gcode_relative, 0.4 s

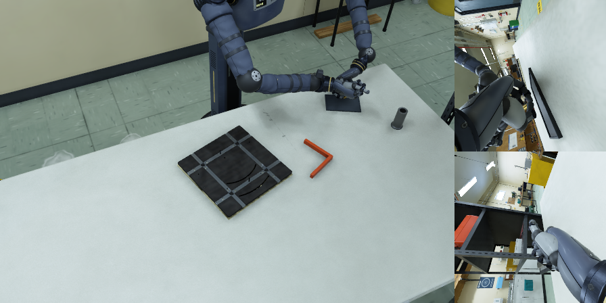R 563 163 201, 34 87 36, 92 -22 -33, 0, tips 54 100 78, 22 35 62, 5 30 59, -11 27 54, -27 39 71. L 471 170 25, 66 -56 -50, 64 77 0, 0, tips 18 -40 107, 20 -52 108, 7 -44 65, -10 -42 57, -22 -42 52. Base. Camera 1246 -1119 1369, -49 41 -77, 64 77 0

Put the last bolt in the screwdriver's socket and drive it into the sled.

T2 G91 G1 X3.8 Y-1.8 Z1.3
T2 M100 (middle) 0.0 -0.5 -1.1
